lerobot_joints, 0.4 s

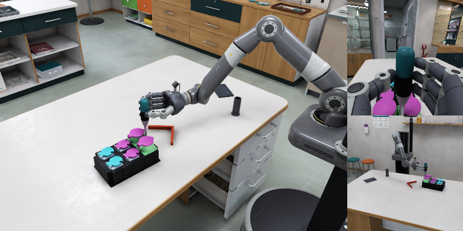R joints -10 49 22 101 104 68 -93, 637 512 229, 30 95 0, 95 -30 0, 29, tips 0 -29 176, 30 24 177, 0 24 178, -30 24 178. Torso joints 680. Base. Camera -129 1197 915, 55 -61 -57, -74 -67 1
{"j1.pos": -10.0, "j2.pos": 49.5, "j3.pos": 21.5, "j4.pos": 101.0, "j5.pos": 104.1, "j6.pos": 68.2, "j7.pos": -93.1, "grip.pos": 19, "thumb_x.pos": 0.0, "thumb_y.pos": -28.8, "thumb_z.pos": 175.7, "index_x.pos": 30.3, "index_y.pos": 24.1, "index_z.pos": 177.3, "middle_x.pos": 0.0, "middle_y.pos": 23.9, "middle_z.pos": 177.9, "ring_x.pos": -30.3, "ring_y.pos": 23.8, "ring_z.pos": 178.0, "t1.pos": 680.4, "forward.pos": 0.0, "left.pos": 0.0, "turn_left.pos": 0.0}

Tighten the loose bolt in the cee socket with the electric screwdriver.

{"j1.pos": -10.1, "j2.pos": 50.0, "j3.pos": 21.4, "j4.pos": 100.9, "j5.pos": 104.0, "j6.pos": 68.3, "j7.pos": -93.4, "grip.pos": 9, "thumb_x.pos": 0.0, "thumb_y.pos": -5.4, "thumb_z.pos": 167.5, "index_x.pos": 30.3, "index_y.pos": 10.7, "index_z.pos": 172.8, "middle_x.pos": 0.0, "middle_y.pos": 9.7, "middle_z.pos": 173.5, "ring_x.pos": -30.3, "ring_y.pos": 9.4, "ring_z.pos": 173.7, "t1.pos": 680.1, "forward.pos": 0.0, "left.pos": 0.0, "turn_left.pos": 0.0}
